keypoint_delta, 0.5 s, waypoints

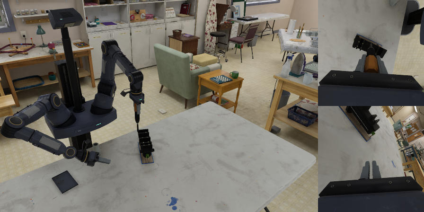R -292 978 1047, 87 45 18, 48 -75 -46, 7. L -127 748 1249, 0 100 1, -51 -1 86, 28. Base. Camera 1081, 1 50 87, 100 -1 0

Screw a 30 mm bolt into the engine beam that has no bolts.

R454490489455559474470553514 L516521569523501477479501519
